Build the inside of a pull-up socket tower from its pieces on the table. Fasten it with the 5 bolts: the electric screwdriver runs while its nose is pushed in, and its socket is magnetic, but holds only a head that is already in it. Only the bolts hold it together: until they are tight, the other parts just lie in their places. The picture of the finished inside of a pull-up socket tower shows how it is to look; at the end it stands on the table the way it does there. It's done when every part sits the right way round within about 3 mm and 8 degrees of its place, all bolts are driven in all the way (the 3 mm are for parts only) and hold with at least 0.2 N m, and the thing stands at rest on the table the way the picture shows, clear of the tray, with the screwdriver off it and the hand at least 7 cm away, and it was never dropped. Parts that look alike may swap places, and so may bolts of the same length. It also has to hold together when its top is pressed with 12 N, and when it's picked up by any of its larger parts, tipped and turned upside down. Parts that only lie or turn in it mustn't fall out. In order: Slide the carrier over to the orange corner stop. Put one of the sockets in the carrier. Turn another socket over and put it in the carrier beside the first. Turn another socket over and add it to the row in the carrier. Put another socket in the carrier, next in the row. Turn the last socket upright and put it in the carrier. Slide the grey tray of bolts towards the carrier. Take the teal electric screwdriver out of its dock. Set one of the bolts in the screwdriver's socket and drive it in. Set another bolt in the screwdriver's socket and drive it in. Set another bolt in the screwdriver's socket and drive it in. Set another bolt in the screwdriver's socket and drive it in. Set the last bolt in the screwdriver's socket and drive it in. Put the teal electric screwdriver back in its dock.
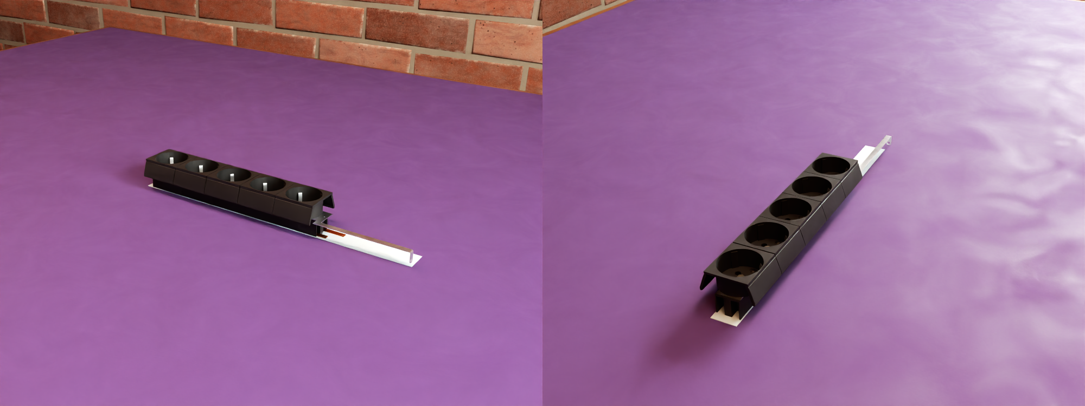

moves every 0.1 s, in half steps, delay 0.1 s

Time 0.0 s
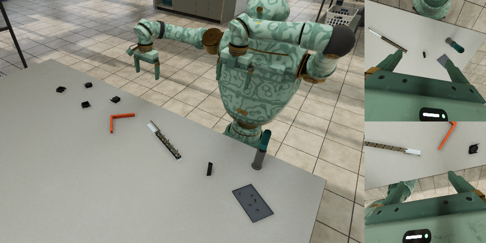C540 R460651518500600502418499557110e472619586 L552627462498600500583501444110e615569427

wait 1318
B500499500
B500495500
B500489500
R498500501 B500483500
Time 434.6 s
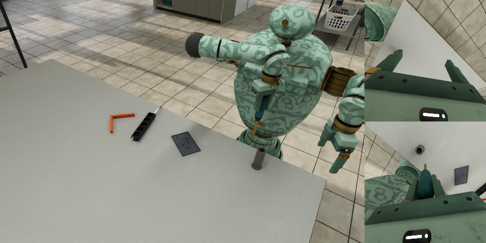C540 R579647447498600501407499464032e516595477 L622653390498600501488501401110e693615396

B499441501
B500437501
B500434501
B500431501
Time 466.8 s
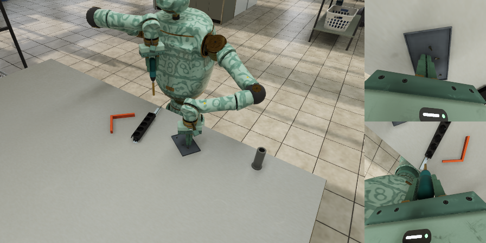C540 R467647523499600501407499463032e401595552 L512717468501600501400501495002e583649479

R507496477 L500472503501498502500
R514494456 L495448506504494505500
R519494440 L485434514510488513500
R520494431 L469440529518476526500
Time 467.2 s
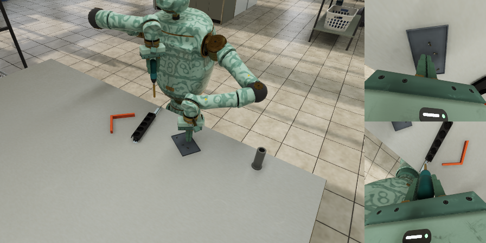C540 R469647516499600501407499463032e404595550 L512709469498600502400498492002e585647479

R520494434 L455458543529466538500
R515494451 L450474547536460543500
R508496468 L448484548542460544500
L448486551544460544500
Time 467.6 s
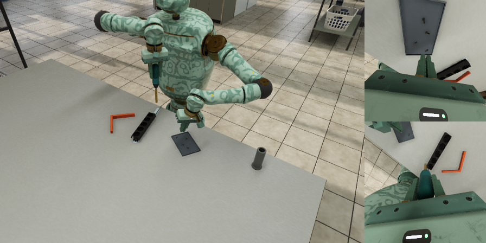C540 R472646504498600501407499463032e412597545 L503701477470594519409478466002e590643481

R500496497 L448486551548462542500
L450486549551466536500
L450484547554468537500
R500498500 L450482547557470534500
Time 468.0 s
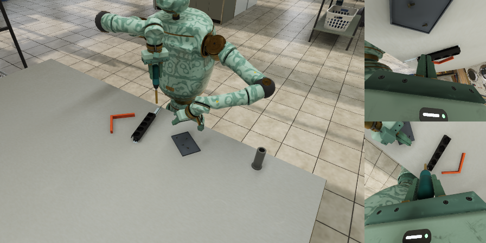C540 R472646503499600501407499463032e413597544 L493699487440571536429473435002e594645485

L453480544559474533500
L452480545560478532500e491542512
L450482544554482527500
L449482539540488519500
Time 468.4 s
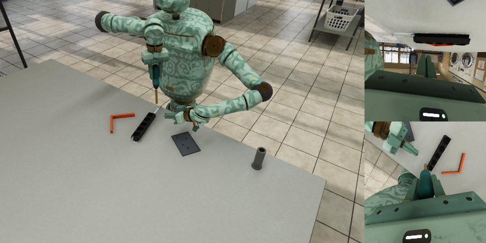C540 R472646502499600501407499463032e413597544 L483696496420537547446490416002e594652488

L451484535524494512500
L462488527512498506500
L476492518
L489496509
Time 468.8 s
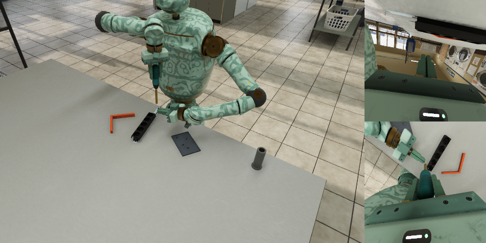C540 R472646502499600501407499463032e413597544 L474693502416523549450500413002e589660489

L495498504
hold
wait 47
R501500502
R501514502
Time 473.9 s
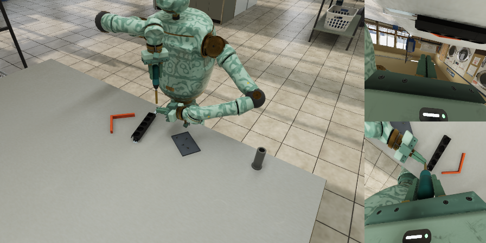C540 R472646502499600501407499463032e413597544 L473693503416523549450500413002e588661488

R502526499
R500526500
R500516500e494520495
R500508503 L501498502e502498499
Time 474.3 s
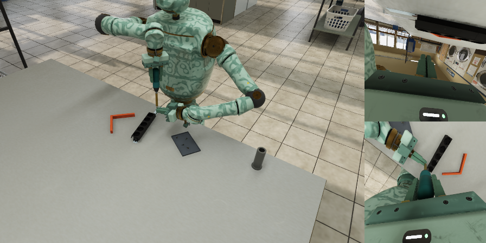C540 R472651502499600501407499463032e413600543 L473693503416523549450500413002e588661488

R500504500
hold
R504504505
hold
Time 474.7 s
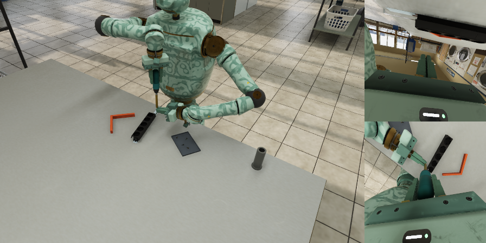C540 R472652502498600501407499463032e412601543 L473693503416523549450500413002e588661488

R500500500
hold
hold
hold
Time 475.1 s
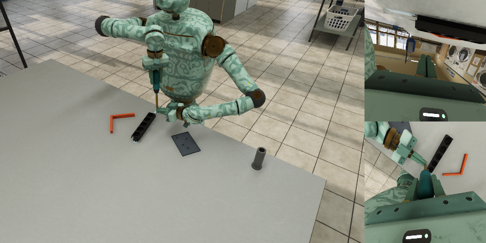C540 R472652502499600501407499463032e412601542 L473693503416524549450500413002e588661488

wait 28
R500498503
hold
hold
R501500502
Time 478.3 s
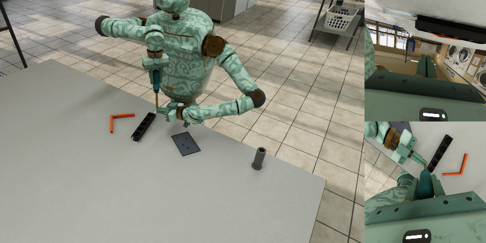C540 R472652502499600501407499463032e412601543 L473693503416523549450500413002e588661488

hold
R501502502500494500500
R501502502499478498500
R501502502499466498500
R501500502502460499500
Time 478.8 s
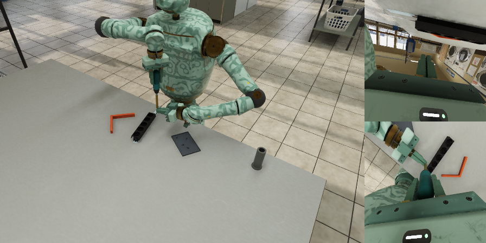C540 R473653502499600500411499454032e412602542 L473693503416524548450500413002e588661488

R501500502502460499500e498530491
R501502502500460500500
R500502500499458498500
R501500502499458498500
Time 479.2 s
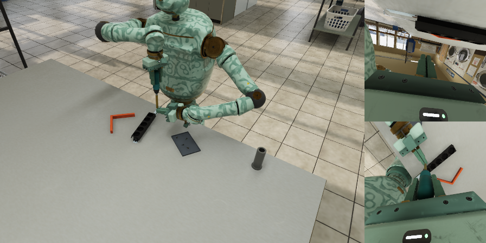C540 R473653502499600501428500430032e412607541 L473693503416524548450500413002e588661488

R502500503500460500500
R501502502502460499500
R501502502502458499500
R501500502500458497500
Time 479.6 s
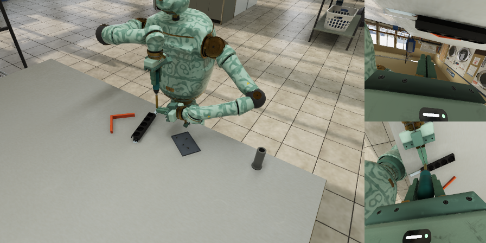C540 R473653502499600501451500413032e412610540 L473693503416524549450500413002e588661488

R501498502500460497500
R501498502500460497500
R501498502500460497500e503524498
R501498502502460499500
